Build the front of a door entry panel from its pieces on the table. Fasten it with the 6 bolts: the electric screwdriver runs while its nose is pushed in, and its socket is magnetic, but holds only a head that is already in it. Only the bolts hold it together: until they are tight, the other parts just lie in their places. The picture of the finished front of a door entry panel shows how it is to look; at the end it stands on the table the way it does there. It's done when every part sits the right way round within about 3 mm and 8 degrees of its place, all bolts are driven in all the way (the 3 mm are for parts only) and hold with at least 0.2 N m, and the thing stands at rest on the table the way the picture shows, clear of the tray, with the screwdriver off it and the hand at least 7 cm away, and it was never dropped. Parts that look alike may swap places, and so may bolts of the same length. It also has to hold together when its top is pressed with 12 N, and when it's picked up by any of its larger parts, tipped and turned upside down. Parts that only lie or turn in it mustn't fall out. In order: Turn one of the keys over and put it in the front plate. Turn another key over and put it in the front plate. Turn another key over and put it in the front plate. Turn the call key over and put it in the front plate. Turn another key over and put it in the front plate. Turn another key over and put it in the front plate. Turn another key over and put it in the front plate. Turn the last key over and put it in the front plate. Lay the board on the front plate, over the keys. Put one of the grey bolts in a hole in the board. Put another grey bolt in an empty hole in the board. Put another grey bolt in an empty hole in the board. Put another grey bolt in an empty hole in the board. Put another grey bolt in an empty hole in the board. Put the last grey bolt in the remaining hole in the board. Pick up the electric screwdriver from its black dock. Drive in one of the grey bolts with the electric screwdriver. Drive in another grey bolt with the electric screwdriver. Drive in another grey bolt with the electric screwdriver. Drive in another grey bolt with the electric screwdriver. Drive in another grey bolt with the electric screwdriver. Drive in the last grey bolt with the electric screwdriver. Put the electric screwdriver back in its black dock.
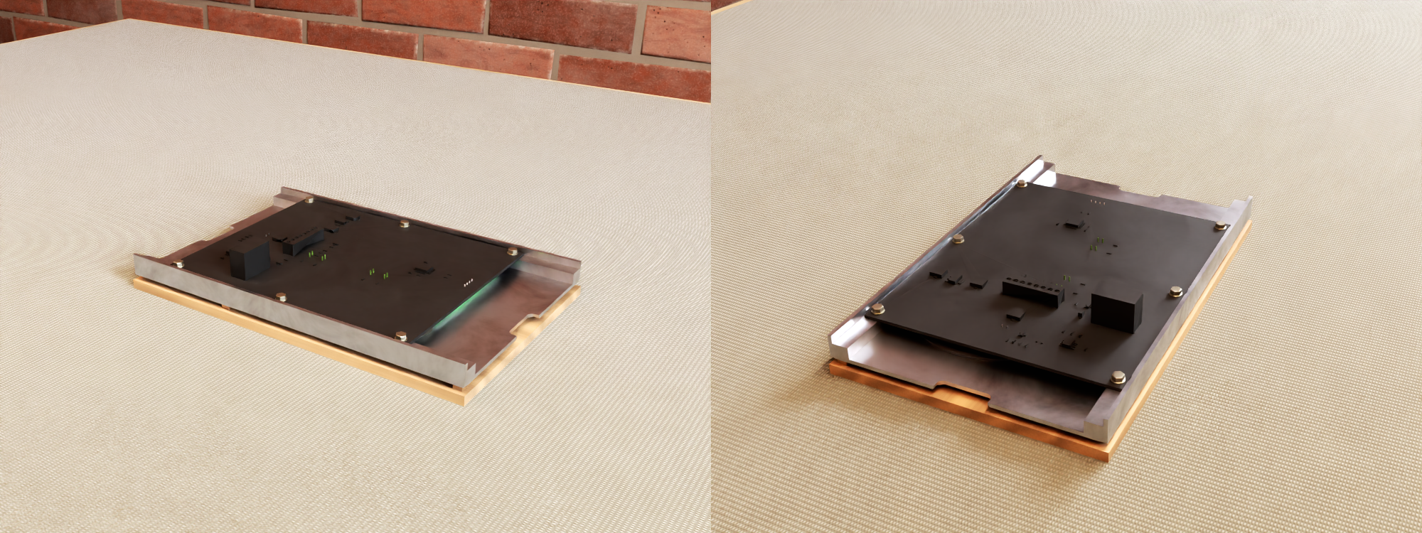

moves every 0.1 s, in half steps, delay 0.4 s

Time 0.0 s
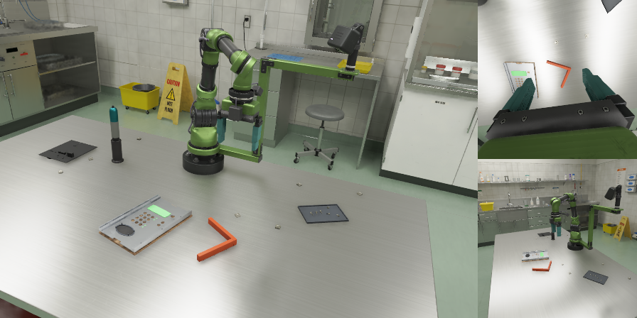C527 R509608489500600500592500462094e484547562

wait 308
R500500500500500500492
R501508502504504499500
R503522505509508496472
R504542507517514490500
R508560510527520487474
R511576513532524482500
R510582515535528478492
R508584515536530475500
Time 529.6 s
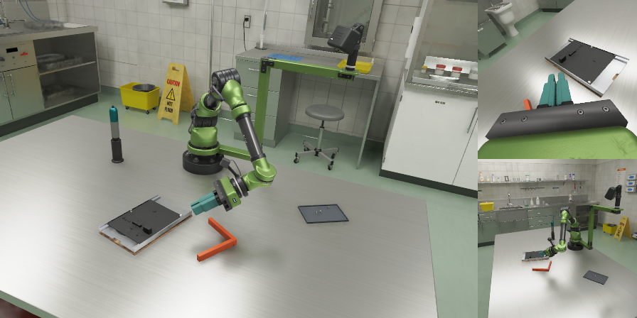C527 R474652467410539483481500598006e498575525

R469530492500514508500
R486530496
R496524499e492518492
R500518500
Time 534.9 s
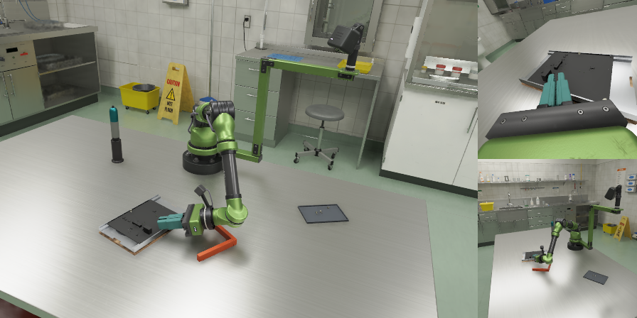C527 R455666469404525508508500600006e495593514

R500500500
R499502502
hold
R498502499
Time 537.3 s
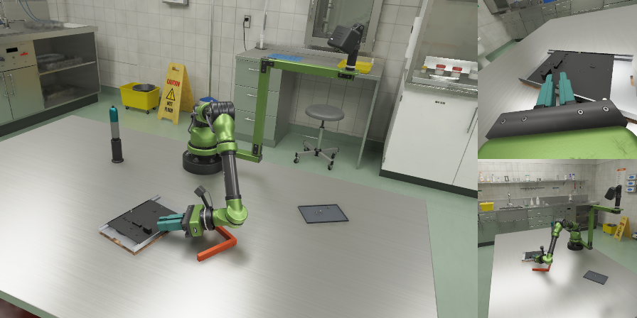C527 R455667469404525508508500600013e495593514

R506480500500500500511
R506480500
R506486500
R502492499
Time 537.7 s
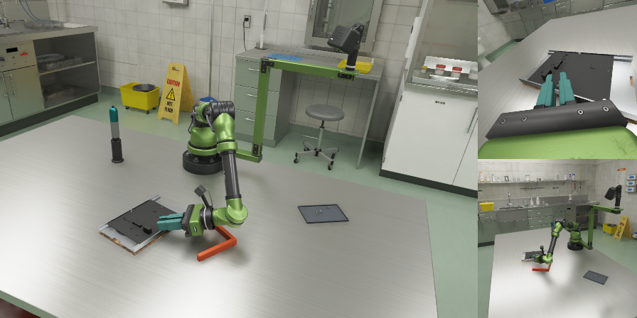C527 R455665469404525508508500600013e496592514

hold
R500500500
hold
hold
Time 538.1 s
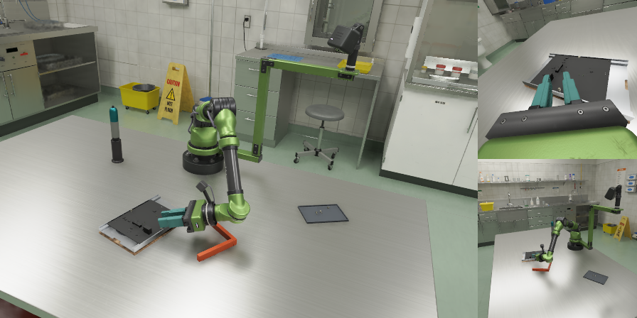C527 R456662469404526508508500600024e496590515

hold
hold
hold
hold
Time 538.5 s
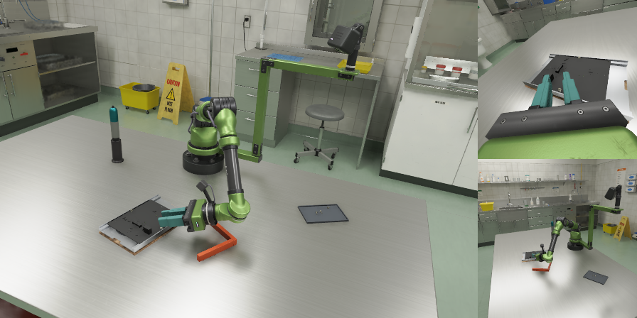C527 R456662469404525508508500600024e496590515

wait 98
R500498500
R503490505
R506482510500504500500
R513470527501510498500
R521462545499516498500
R530460564499522498500e502462521
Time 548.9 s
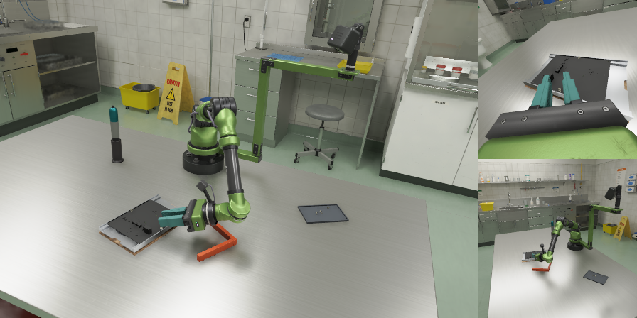C527 R457661469404525508508500600024e496589516

R537462577501528498500
R542464582501532498500
R548468582499534498500
R556470577499538498500
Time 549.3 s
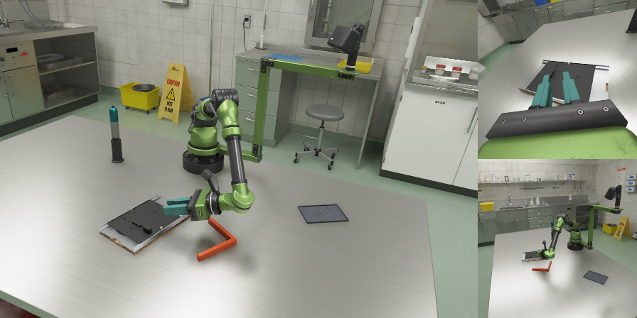C527 R461653479405527518519500598024e497582520

R562470575499540496500
R567472572499540496500
R572476571499542498500e506486514
R575480566497544497500
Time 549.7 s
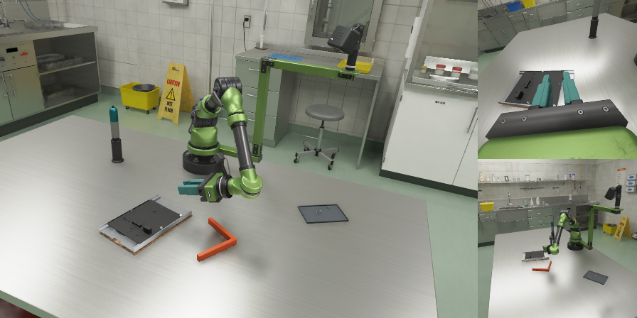C527 R471646496413529541543500590024e500576525

R578484563497544497500
R584488558497544497500
R589488553497546497500
R591492546497548497500
